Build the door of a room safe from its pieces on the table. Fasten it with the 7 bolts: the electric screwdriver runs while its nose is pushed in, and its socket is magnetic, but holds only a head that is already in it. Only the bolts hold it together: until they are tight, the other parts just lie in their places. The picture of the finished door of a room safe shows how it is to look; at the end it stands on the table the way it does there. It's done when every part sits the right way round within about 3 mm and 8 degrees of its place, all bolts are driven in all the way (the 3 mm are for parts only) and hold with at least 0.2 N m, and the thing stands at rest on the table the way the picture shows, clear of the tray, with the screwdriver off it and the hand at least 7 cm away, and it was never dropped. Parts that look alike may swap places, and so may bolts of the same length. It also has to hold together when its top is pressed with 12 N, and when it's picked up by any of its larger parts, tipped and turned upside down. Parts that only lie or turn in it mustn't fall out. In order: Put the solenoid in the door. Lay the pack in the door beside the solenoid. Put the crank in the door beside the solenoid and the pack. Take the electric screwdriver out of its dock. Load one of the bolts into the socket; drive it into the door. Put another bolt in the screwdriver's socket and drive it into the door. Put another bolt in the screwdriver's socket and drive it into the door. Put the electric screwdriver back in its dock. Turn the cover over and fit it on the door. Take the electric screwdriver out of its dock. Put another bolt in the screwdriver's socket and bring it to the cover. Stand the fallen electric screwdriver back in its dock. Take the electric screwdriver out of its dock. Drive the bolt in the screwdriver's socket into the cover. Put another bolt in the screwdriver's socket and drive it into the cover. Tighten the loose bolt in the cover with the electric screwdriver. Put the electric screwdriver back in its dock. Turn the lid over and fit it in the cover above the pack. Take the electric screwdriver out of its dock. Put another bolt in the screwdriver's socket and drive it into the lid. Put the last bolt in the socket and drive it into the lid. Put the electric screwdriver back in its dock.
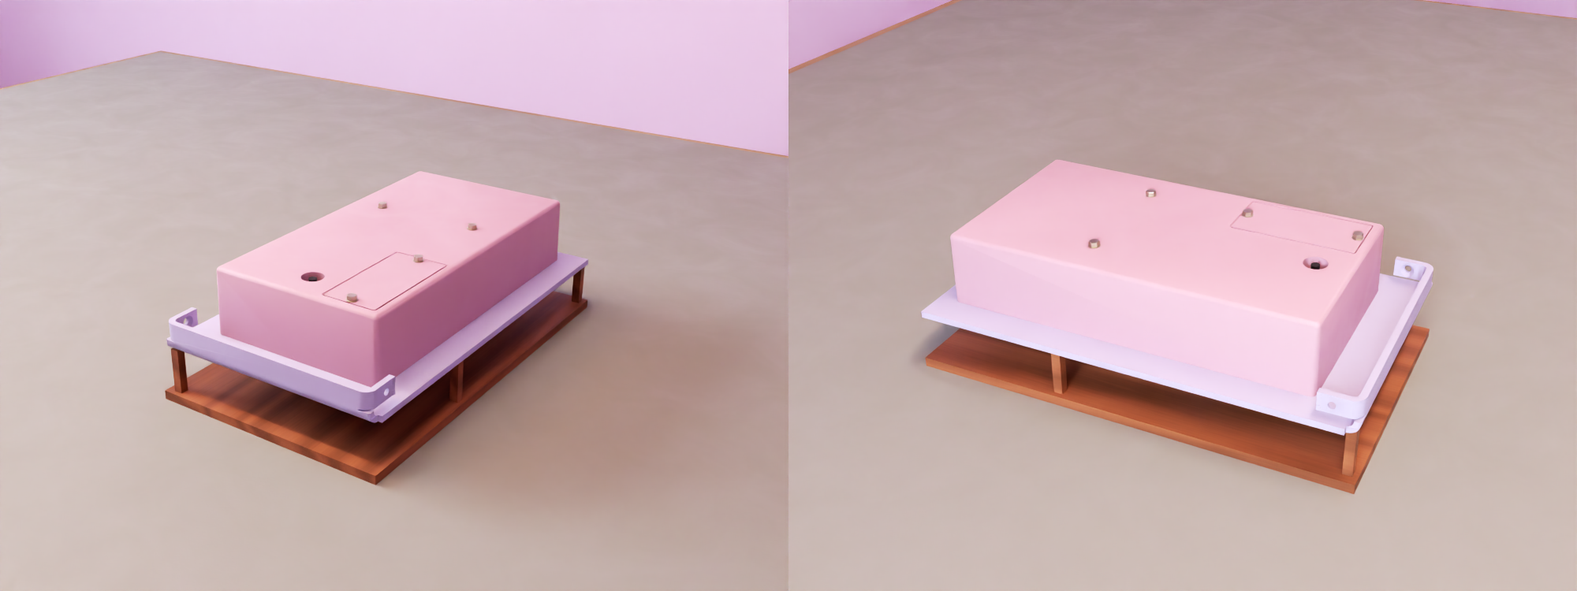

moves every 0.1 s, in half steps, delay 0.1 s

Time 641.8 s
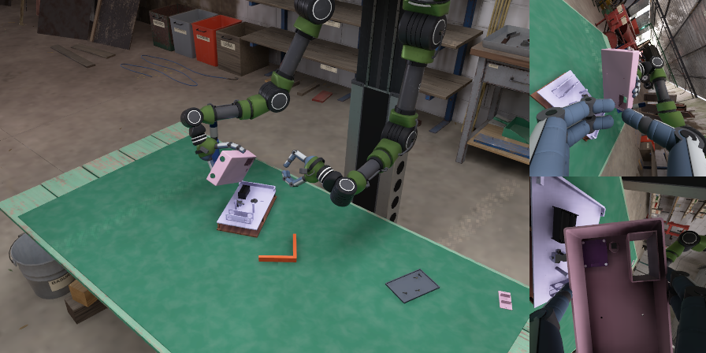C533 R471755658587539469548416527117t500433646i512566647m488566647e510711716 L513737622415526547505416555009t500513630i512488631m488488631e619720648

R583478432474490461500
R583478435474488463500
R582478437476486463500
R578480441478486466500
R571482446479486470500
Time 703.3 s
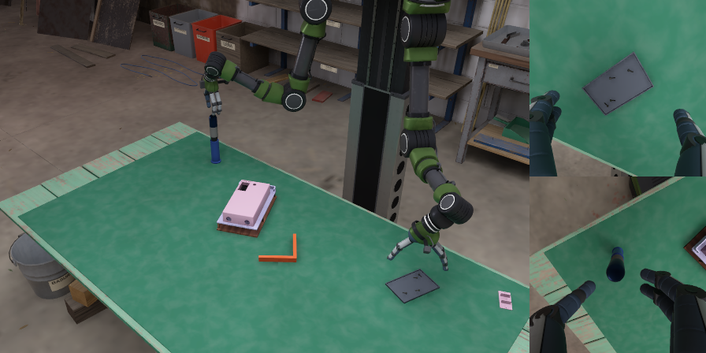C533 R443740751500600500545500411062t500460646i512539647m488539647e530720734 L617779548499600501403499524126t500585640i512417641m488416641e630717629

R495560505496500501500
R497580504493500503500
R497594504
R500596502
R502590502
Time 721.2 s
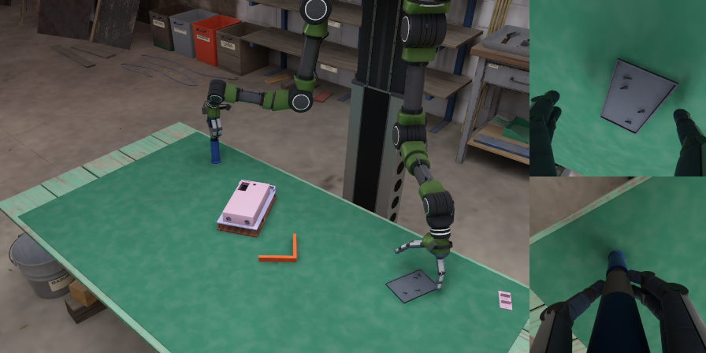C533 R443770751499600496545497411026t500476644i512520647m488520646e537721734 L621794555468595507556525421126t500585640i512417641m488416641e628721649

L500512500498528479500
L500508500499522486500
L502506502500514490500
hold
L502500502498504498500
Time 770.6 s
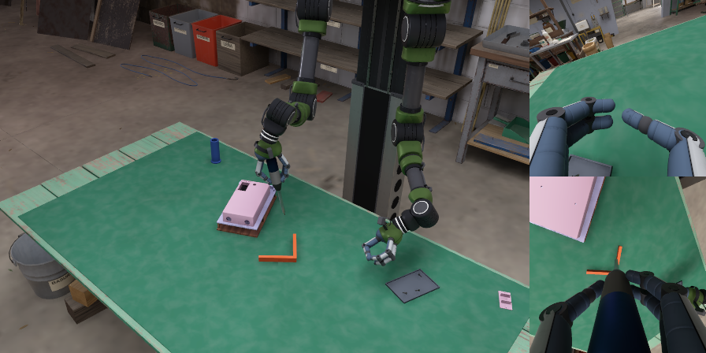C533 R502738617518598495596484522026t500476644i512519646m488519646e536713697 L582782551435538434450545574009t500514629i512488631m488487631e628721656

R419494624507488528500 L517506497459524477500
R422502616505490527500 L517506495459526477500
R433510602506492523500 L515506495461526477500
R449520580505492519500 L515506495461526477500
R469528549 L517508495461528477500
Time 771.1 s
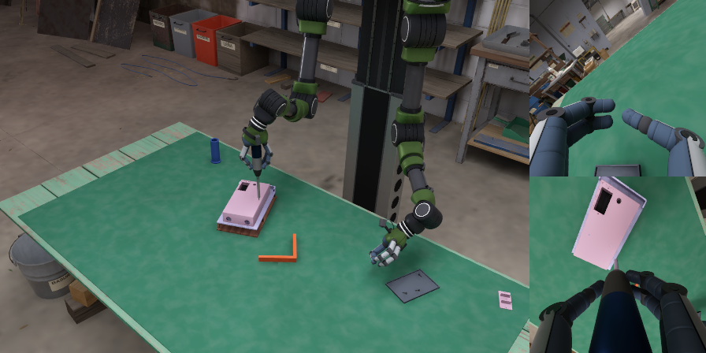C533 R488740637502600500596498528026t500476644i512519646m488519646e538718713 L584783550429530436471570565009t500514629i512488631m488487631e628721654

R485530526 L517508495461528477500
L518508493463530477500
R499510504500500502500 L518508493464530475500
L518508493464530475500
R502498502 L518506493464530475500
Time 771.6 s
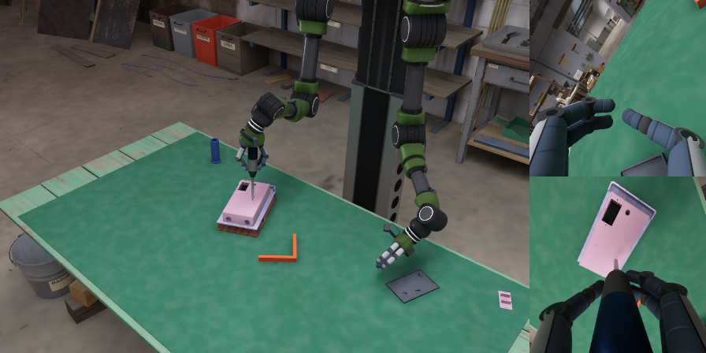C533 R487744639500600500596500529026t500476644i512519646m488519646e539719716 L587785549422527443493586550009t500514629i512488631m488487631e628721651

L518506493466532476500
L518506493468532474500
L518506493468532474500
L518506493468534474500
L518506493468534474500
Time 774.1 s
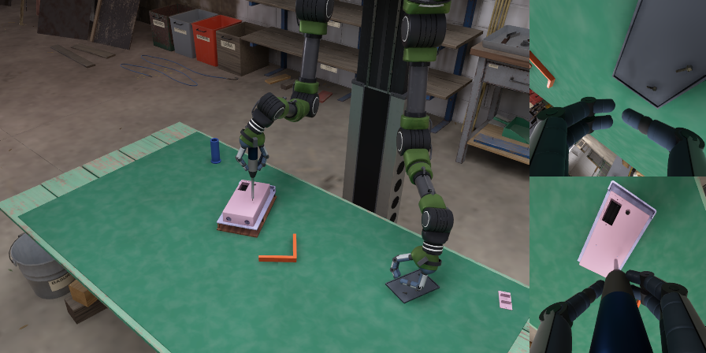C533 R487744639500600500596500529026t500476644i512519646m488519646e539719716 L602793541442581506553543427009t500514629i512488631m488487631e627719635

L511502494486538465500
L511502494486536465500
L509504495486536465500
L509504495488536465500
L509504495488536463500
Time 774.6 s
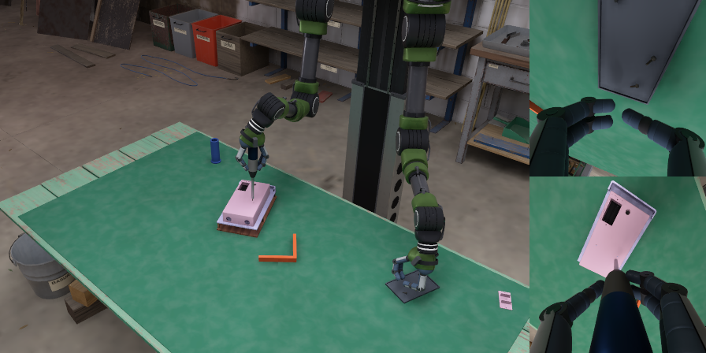C533 R487744639500600500596500529026t500476644i512519646m488519646e539719716 L605794540463592510543526413009t500514629i512488631m488487631e626718634

L511504496490536464500
L509504495490534466500
L509504497491530470500
L507502497494524477500
L506500499495516483500
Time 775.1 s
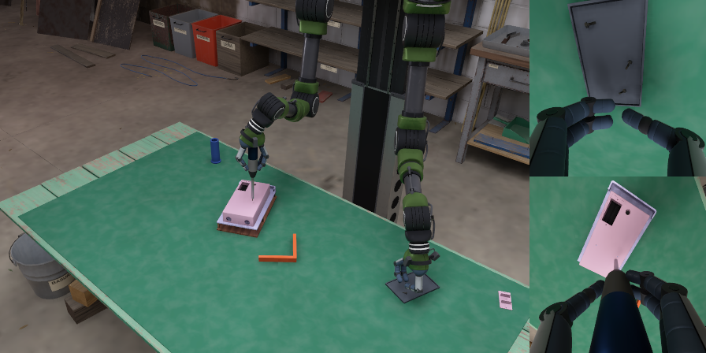C533 R487744639500600500596500529026t500476644i512519646m488519646e540719716 L607795539487599510526513404009t500514629i512488631m488487631e624718634

L504500501498510489500
hold
hold
hold
hold
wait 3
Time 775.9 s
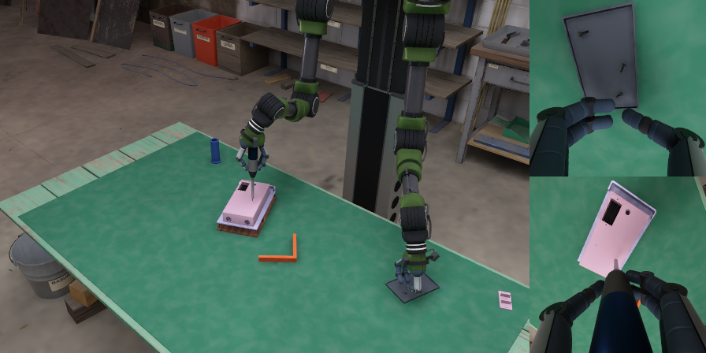C533 R487744639500600500596500529026t500476644i512519646m488519646e540719716 L607796539491599509523511403009t500514629i512488631m488487631e623718634

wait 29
Ri500481493
hold
hold
hold
hold
hold
hold
hold
hold
hold
hold
hold
hold
hold
hold
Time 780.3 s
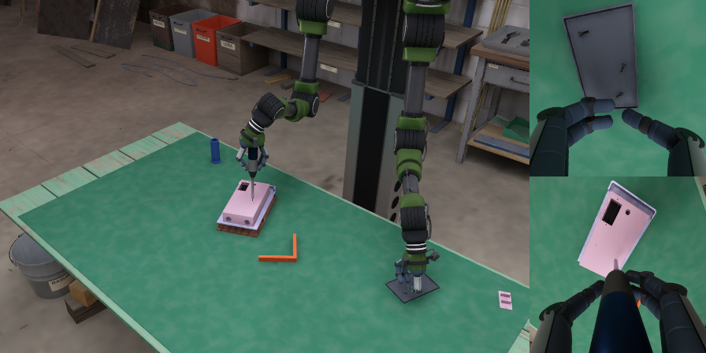C533 R487744639500600500596500529026t500476644i512519646m488519646e540719716 L607796539491599509523511403009t500514629i512488631m488487631e623718634

hold
hold
hold
Ri500481492
hold
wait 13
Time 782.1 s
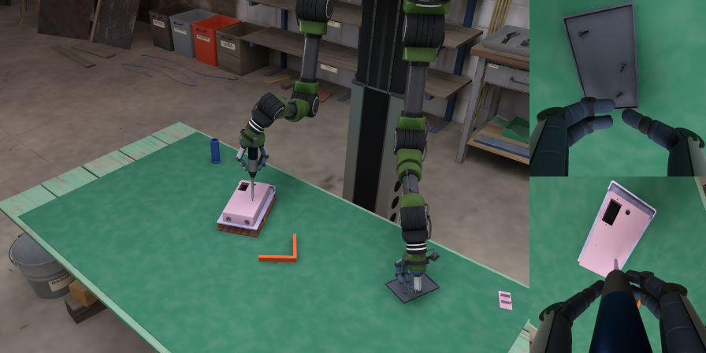C533 R487744639500600500596500529026t500476644i512519646m488519646e540719716 L607796539491599509523511403009t500514629i512488631m488487631e623718634

hold
hold
hold
hold
hold
hold
hold
hold
hold
Rt500519493
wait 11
R501496504
R503498507
R505500509
R506504511
R504506511
R505508509
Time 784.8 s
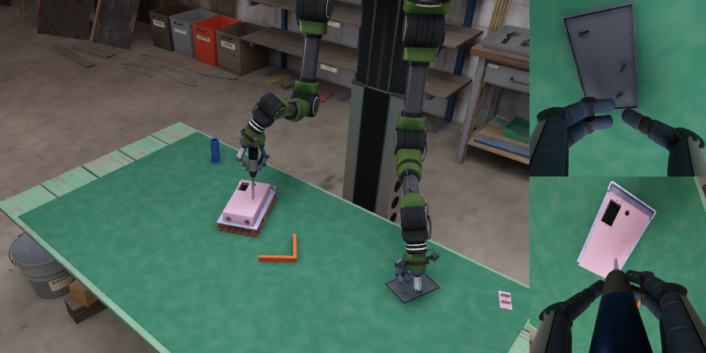C533 R488744640500600500596500529026t500476644i512519646m488519646e540720718 L607796539491599509523511403009t500514629i512488631m488487631e623718634

R503506505
R502506502
R502506502
R502506502
R502504502
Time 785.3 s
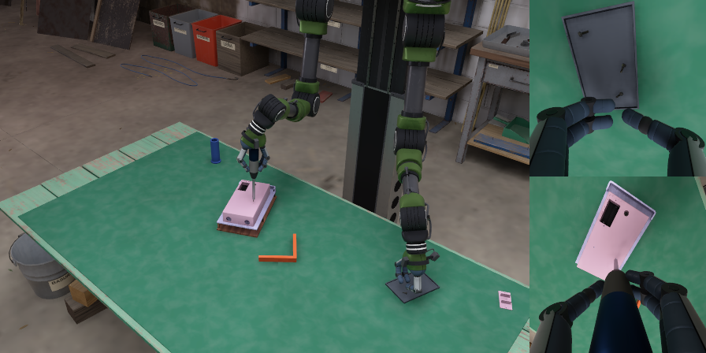C533 R488746640500600500596500529026t500476644i512519646m488519646e541720719 L607796539491599509523511403009t500514629i512488631m488487631e623718634

R502502502
R502502502
R500504502t500519494
R500504502
R500506502
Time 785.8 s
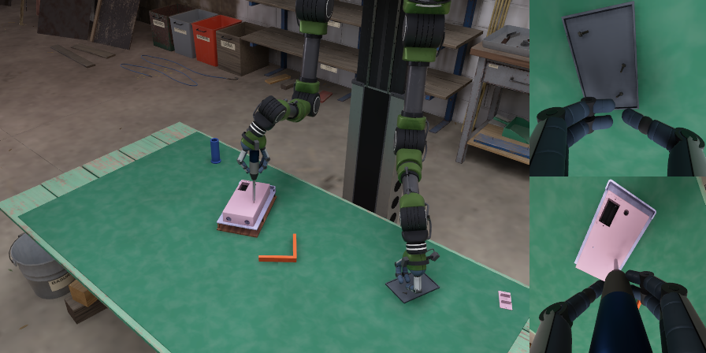C533 R488748640500600500596500529026t500476644i512519646m488519646e541720719 L607796539491599509523511403009t500514629i512488631m488487631e623718634

R501508504
R502496502
hold
hold
Rt500520493
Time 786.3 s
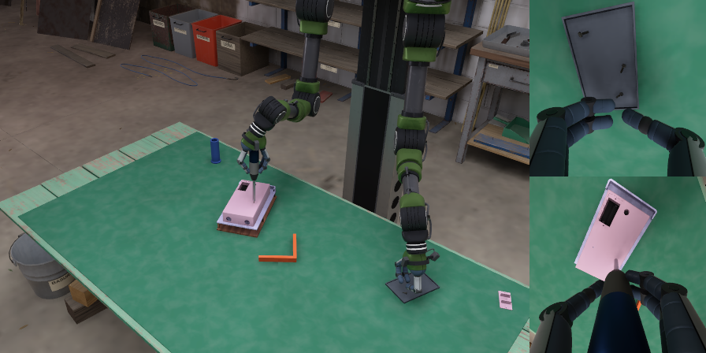C533 R488748640500600500596500529026t500476644i512518646m488519646e541720719 L607796539491599509523511403009t500514629i512488631m488487631e623718634

hold
hold
hold
hold
hold
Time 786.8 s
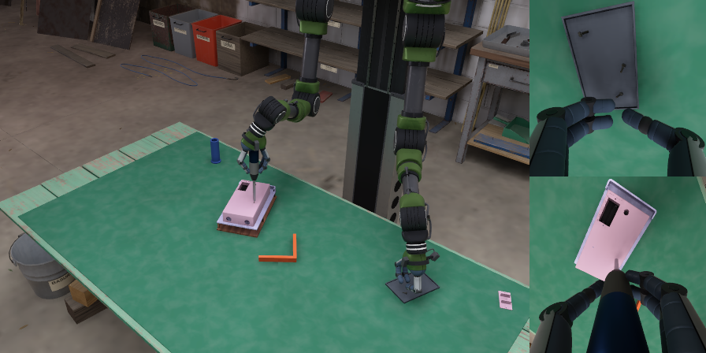C533 R488748640500600500596500529026t500476644i512518646m488519646e541720719 L607796539491599509523511403009t500514629i512488631m488487631e623718634

hold
hold
hold
hold
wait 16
R499496504
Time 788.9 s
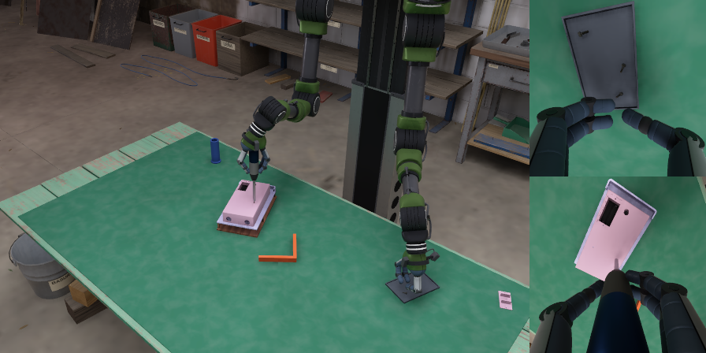C533 R488748640500600500596500529026t500476644i512518646m488519646e541720719 L607796539491599509523511403009t500514629i512488631m488487631e623718634

R499492504
R502490502
R502490502
hold
hold
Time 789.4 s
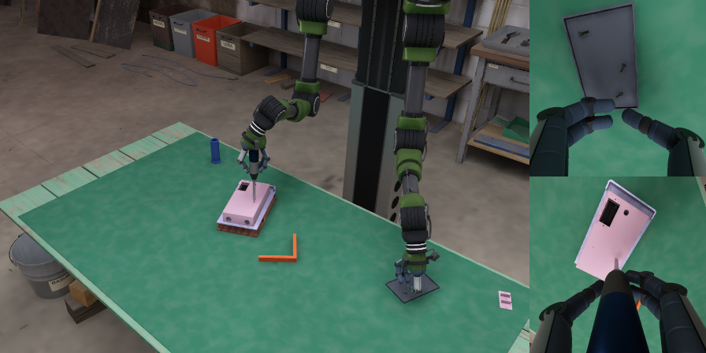C533 R488747640500600500596500529026t500476644i512518646m488519646e541720719 L607796539491599509523511403009t500514629i512488631m488487631e623718634

hold
hold
hold
hold
hold
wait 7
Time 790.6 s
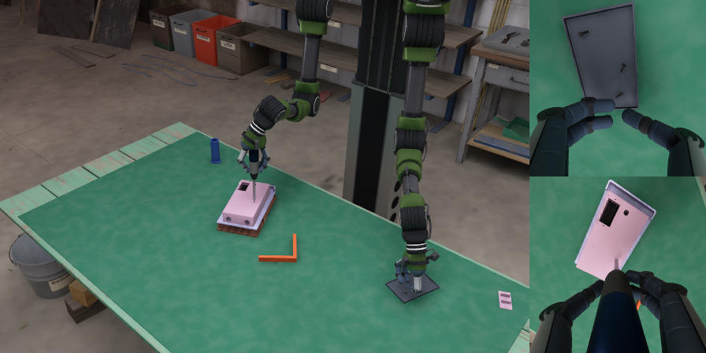C533 R488747640500600500596500529026t500476644i512518646m488519646e541720719 L607796539491599509523511403009t500514629i512488631m488487631e623718634

hold
hold
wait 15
R498496502
hold
R496498501
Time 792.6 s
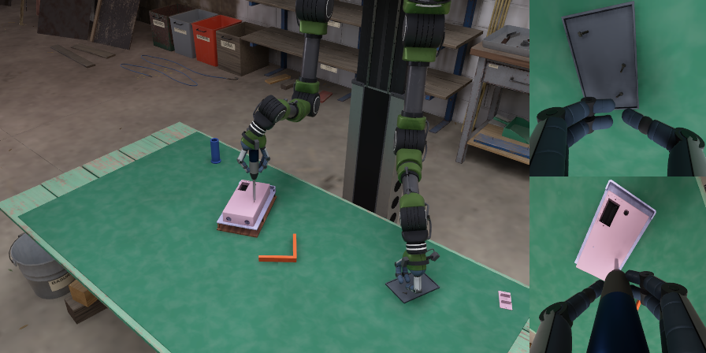C533 R488747640500600500596500529026t500476644i512518646m488519646e541720719 L607796539491599509523511403009t500514629i512488631m488487631e623718634

R497500504
R499502504
R502502502
R502504502
R500504502
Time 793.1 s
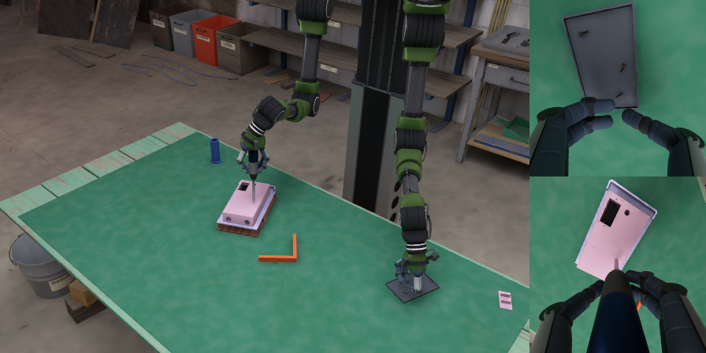C533 R488747640500600500596500529026t500476644i512518646m488519646e541720719 L607796539491599509523511403009t500514629i512488631m488487631e623718634

R500506502
R499508504
R499508504
R499508504
R499504504
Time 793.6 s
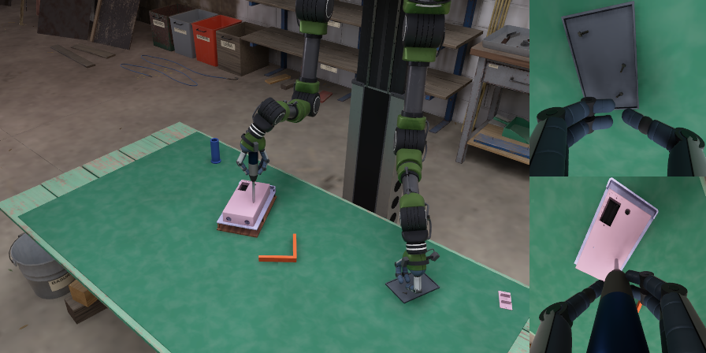C533 R488749640500600500596500529026t500476644i512518646m488519646e541720719 L607796539491599509523511403009t500514629i512488631m488487631e623718634

R502496502
hold
hold
hold
hold
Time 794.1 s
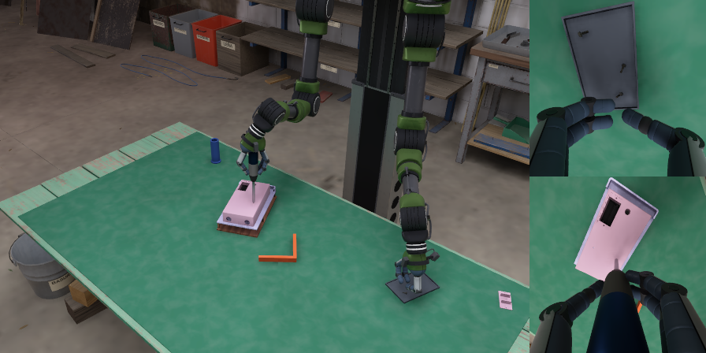C533 R488749640500600500596500529026t500476644i512518646m488519646e541720719 L607796539491599509523511403009t500514629i512488631m488487631e623718634

hold
hold
hold
hold
hold
hold
hold
hold
Rm500485495
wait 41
Rm500485494
hold
hold
hold
hold
hold
hold
R500498502
R498498500
R496498499
R494498497
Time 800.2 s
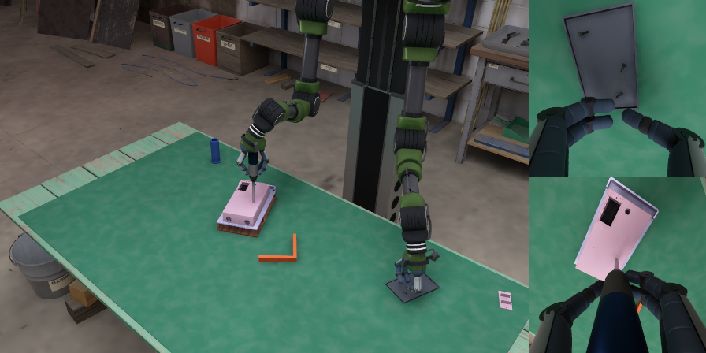C533 R487749640500600500596500529026t500476644i512518646m488519646e541720719 L607796539491599509523511403009t500514629i512488631m488487631e623718634

hold
R502498502
R509498508
R514498511
R512498510
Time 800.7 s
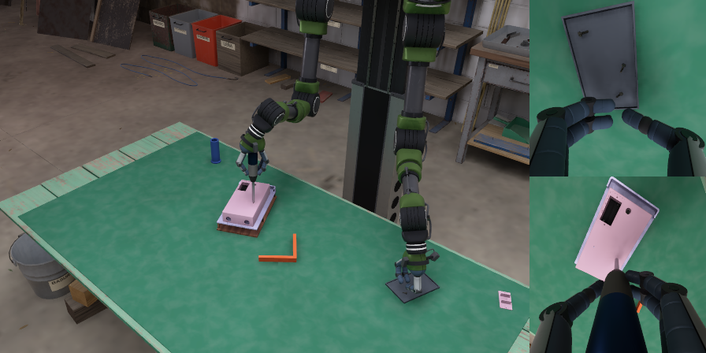C533 R488749640500600500596500529026t500476644i512518646m488519646e541720719 L607796539491599509523511403009t500514629i512488631m488487631e623718634

R503498507
R493500505
R487500502
R487498502
R498498500
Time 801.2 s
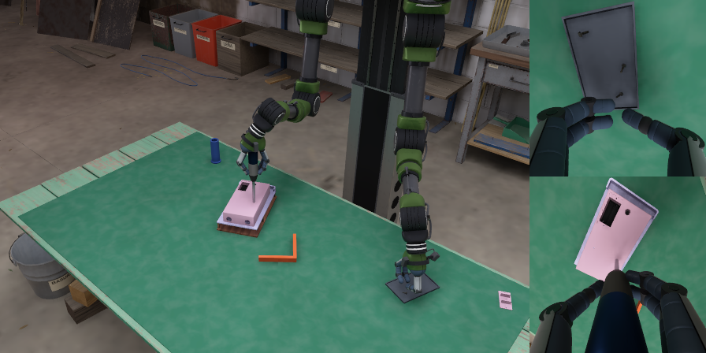C533 R487749640500600500596500529026t500476644i512518646m488519646e541720719 L607796539491599509523511403009t500514629i512488631m488487631e623718634

R506498499i500482493
R513498498
R513498498
R506498503
R499498508
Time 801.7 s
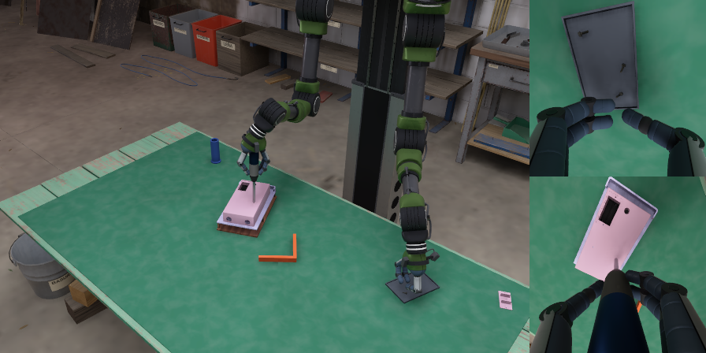C533 R489749640500600500596500529026t500476644i512518646m488519646e541720719 L607796539491599509523511403009t500514629i512488631m488487631e623718634

R492498513m500485495
R490498512
R495498505
R501498496
R504498491
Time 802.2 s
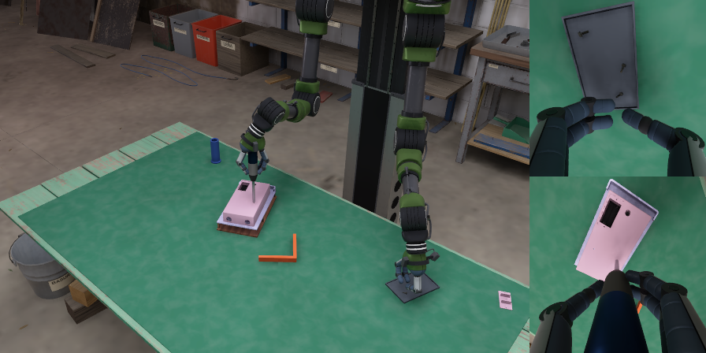C533 R487749640500600500596500529026t500476644i512518646m488519646e541720720 L607796539491599509523511403009t500514629i512488631m488487631e623718634

R506498491
R504500499
R505500509
R501500516
R501498516
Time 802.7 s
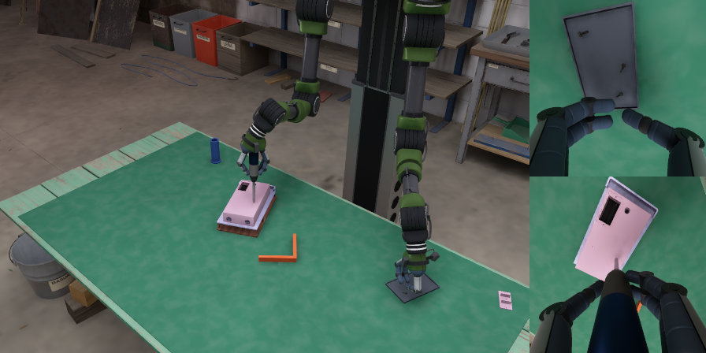C533 R488749640500600500596500529026t500476644i512518646m488519646e541720719 L607796539491599509523511403009t500514629i512488631m488487631e623718634

hold
R499498504
R496498497
R497500495
hold
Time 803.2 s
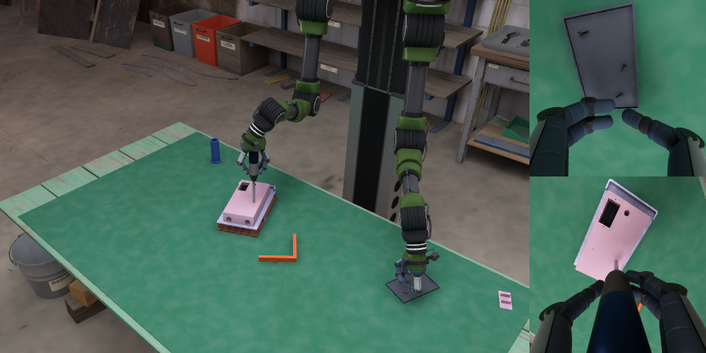C533 R488749641500600500596500529026t500476644i512518646m488519646e541720720 L607796539491599509523511403009t500514629i512488631m488487631e623718634

R500502500
R500504502
R500506502
R500506502
R500506502
hold
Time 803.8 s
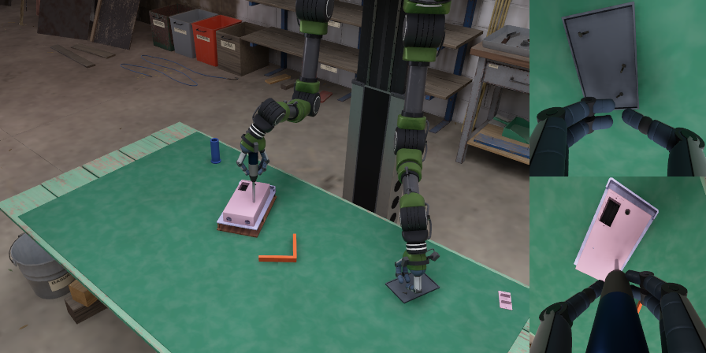C533 R488750640500600500596500529026t500476644i512518646m488519646e541720719 L607796539491599509523511403009t500514629i512488631m488487631e623718634

R502506502
hold
hold
R500504502
R500504502
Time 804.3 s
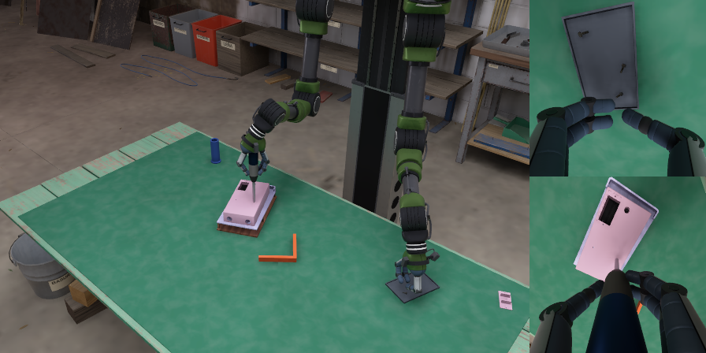C533 R488750640500600500596500529026t500476644i512518646m488519646e541720719 L607796539491599509523511403009t500514629i512488631m488487631e623718634

hold
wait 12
R500496502
R500494502
R500492502
hold
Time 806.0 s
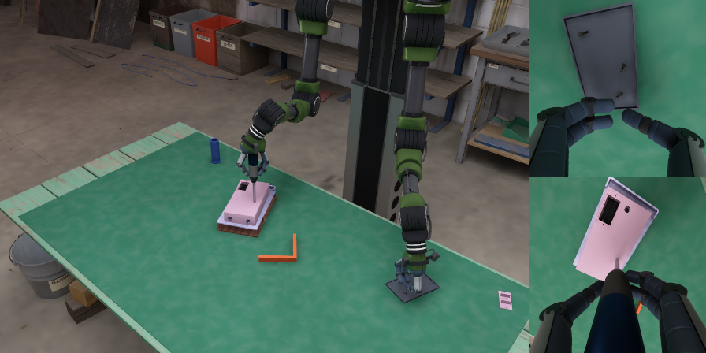C533 R488750640500600500596500529026t500475645i512518646m488519646e541720719 L607796539491599509523511403009t500514629i512488631m488487631e623718634

R500492502
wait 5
R500496502
hold
Rt500521492
R500496502500500502500
hold
hold
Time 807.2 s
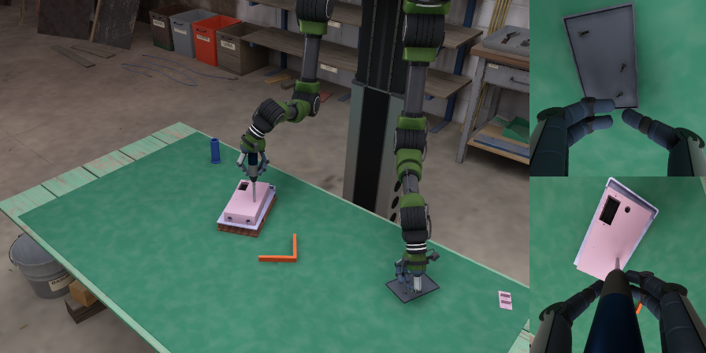C533 R488750640500600500596500529026t500475645i512518646m488519646e541720719 L607796539491599509523511403009t500514629i512488631m488487631e623718634

hold
hold
hold
hold
hold
hold
hold
hold
hold
hold
hold
hold
hold
hold
hold
hold
hold
hold
hold
Ri500483493
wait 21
Ri500483494
hold
hold
hold
hold
hold
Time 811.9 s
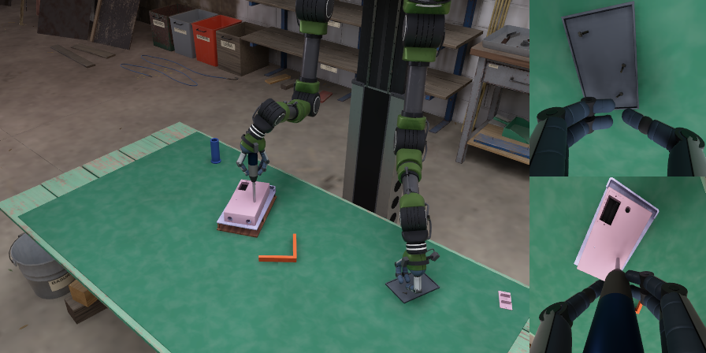C533 R488750640500600500596500529026t500475645i512518646m488519646e541720719 L607796539491599509523511403009t500514629i512488631m488487631e623718634

hold
hold
hold
hold
hold
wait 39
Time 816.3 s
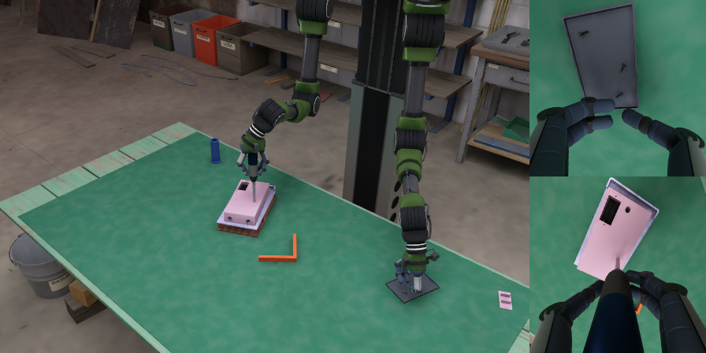C533 R488750640500600500596500529026t500475645i512518646m488519646e541720719 L607796539491599509523511403009t500514629i512488631m488487631e623718634

hold
hold
hold
hold
hold
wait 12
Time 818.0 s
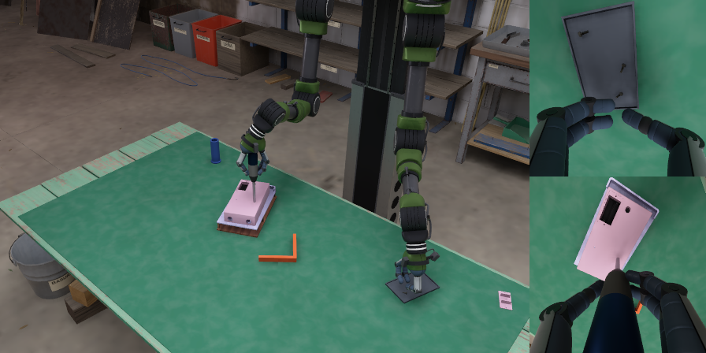C533 R488750640500600500596500529026t500475645i512518646m488519646e541720719 L607796539491599509523511403009t500514629i512488631m488487631e623718634

hold
hold
hold
hold
hold
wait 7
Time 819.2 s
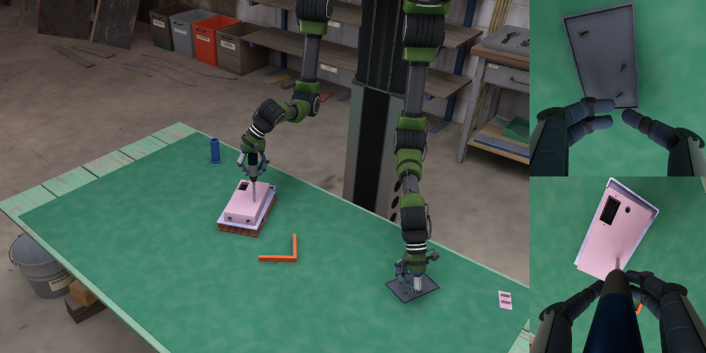C533 R488750640500600500596500529026t500476645i512518646m488519646e541720719 L607796539491599509523511403009t500514629i512488631m488487631e623718634

hold
hold
Rt500522492
hold
hold
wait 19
